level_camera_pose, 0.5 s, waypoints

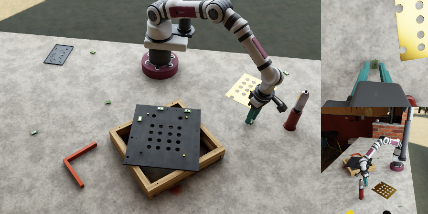R 356 943 812, -7 99 9, 79 0 61, 24. Camera 966, 0 73 68, 100 0 0
R589736453493599509579500561024

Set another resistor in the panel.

R589738453494599509579499562023
